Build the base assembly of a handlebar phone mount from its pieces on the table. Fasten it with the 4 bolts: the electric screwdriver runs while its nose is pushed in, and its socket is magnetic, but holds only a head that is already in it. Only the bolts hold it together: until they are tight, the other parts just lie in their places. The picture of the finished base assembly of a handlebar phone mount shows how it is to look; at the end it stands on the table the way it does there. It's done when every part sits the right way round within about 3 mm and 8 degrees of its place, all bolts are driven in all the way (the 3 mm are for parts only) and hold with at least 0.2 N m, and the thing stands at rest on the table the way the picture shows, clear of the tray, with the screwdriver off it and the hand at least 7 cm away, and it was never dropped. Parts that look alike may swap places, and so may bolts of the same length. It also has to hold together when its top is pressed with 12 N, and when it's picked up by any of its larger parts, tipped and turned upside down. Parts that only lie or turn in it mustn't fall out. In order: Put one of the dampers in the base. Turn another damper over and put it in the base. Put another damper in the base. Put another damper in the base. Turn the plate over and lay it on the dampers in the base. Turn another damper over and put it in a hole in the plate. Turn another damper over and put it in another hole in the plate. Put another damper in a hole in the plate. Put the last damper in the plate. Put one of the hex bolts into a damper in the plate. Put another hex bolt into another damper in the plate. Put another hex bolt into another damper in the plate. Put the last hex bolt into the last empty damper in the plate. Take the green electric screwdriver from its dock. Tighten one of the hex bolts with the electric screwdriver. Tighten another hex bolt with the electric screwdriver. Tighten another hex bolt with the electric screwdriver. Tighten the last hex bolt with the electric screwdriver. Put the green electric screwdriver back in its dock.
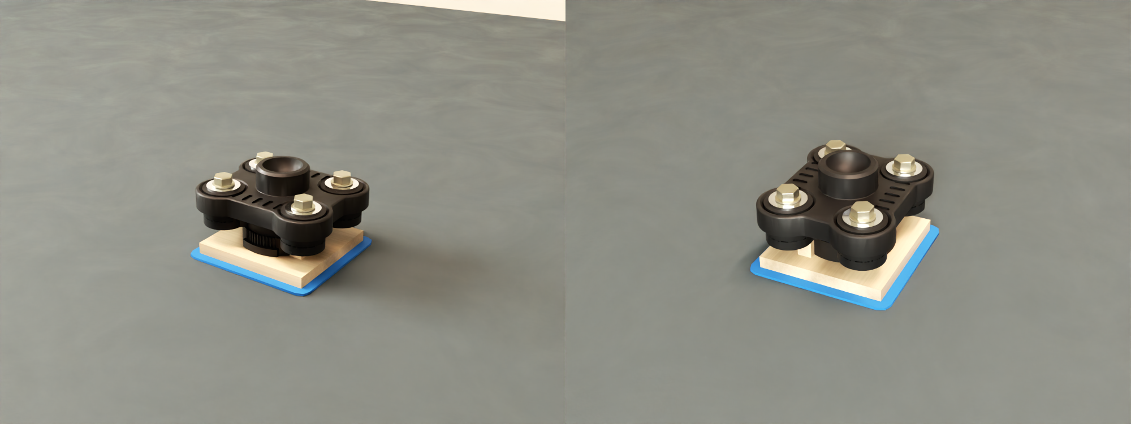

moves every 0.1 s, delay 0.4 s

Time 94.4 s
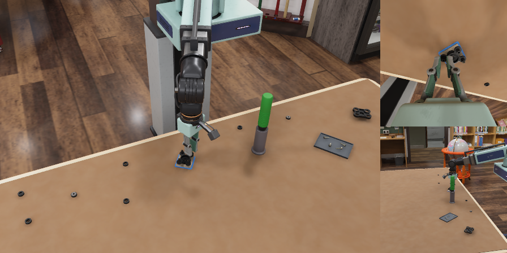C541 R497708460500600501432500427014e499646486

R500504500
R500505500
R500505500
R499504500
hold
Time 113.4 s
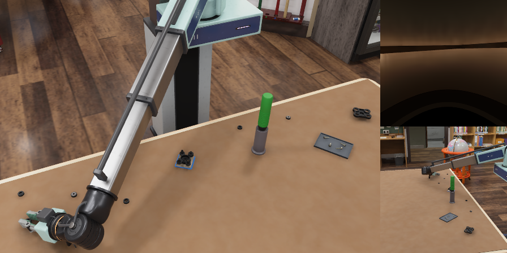C541 R387717397417537542454499411017e441687398

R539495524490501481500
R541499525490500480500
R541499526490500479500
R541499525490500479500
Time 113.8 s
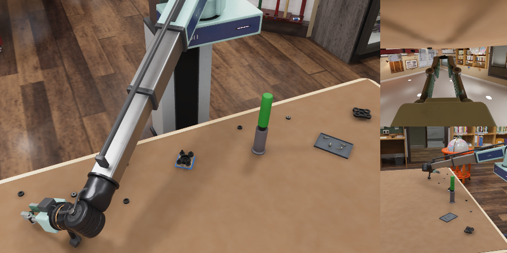C541 R391709400420544541454500411018e443677402

R540499525490500479500
R539499525489501479500
R539499525489501479500
R540500525490501480500
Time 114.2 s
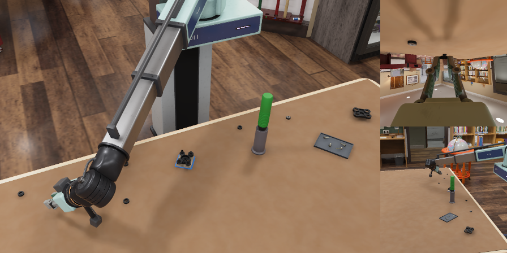C541 R405708408433566534454499411017e450664415

R540501525490500480500
R540501525490500480500
R539500525489500479500
R539500525489500479500
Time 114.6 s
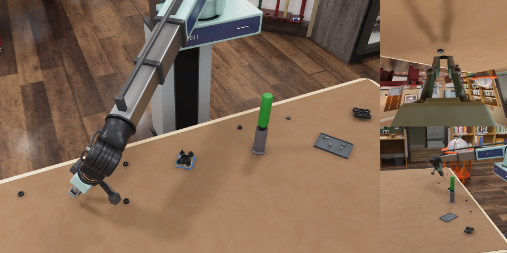C541 R418707417453584525453500412017e453654429

R540500526490500479500
R540500527490500479500
R540501527490501479500
R541502526489501480500
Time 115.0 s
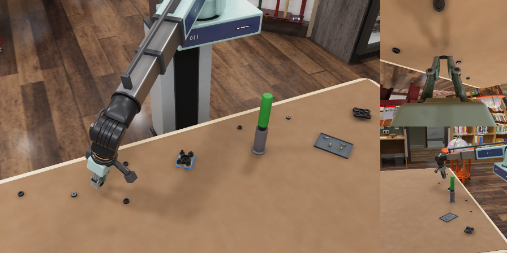C541 R432707426475596514453500412017e455649444

R542503525489500480500
R541504524490500480500
R538506522490500481500
R533508520491500483500
